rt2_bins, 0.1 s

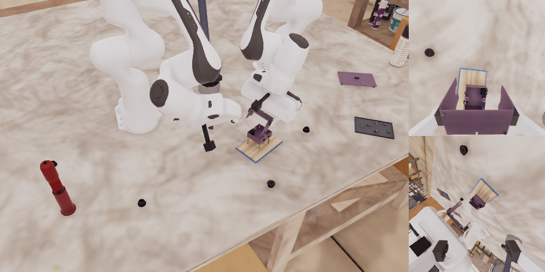R 432 -202 980, -2 71 -71, -61 -57 -55, 79. L 427 -38 940, -1 -36 -93, -92 -35 15, 75. Camera 1108 -635 1705, -63 34 -70, 48 88 0

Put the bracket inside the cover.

0 128 126 129 119 121 136 3 127 129 127 131 124 115 45
